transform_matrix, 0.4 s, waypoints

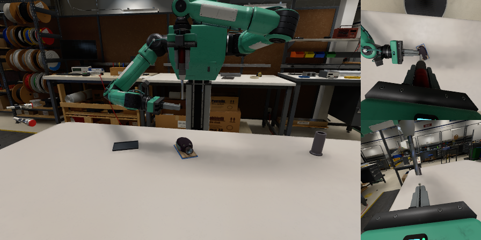R 492 -48 948, 0 100 -10, 100 0 0, 2. L 493 -27 1123, 0 0 -100, 11 99 0, 30. Base. Camera 1291 103 1170, -93 -16 -33, -17 99 0
right matrix: 0.003 1.000 0.002 0.492 0.098 -0.003 0.995 -0.048 0.995 -0.003 -0.098 0.948; gripper: 0.002
left matrix: -0.994 0.105 -0.001 0.493 0.105 0.994 0.003 -0.027 0.001 0.002 -1.000 1.123; gripper: 0.030
base: 0.000 0.000 0.000

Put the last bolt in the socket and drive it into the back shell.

right matrix: 0.004 1.000 0.003 0.492 0.101 -0.003 0.995 -0.035 0.995 -0.004 -0.101 0.951; gripper: 0.000
left matrix: -0.994 0.106 0.000 0.493 0.106 0.994 0.000 -0.027 0.000 0.000 -1.000 1.124; gripper: 0.000
